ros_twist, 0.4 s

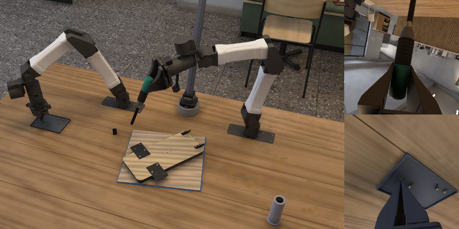R 286 -594 16, 11 13 -98, -76 65 0, 1. L 280 -85 299, 66 -72 -22, 72 69 -9, 30. Camera 1355 363 1150, -73 -24 -64, -32 95 1

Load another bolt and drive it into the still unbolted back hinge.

right_twist: {linear: {x: -0.005, y: 0.018, z: 0.022}, angular: {x: 0.04, y: 0.03, z: -0.08}}
right_gripper: {position: 0.000}
left_twist: {linear: {x: 0.000, y: -0.002, z: 0.003}, angular: {x: -0.01, y: -0.01, z: 0.00}}
left_gripper: {position: 0.020}
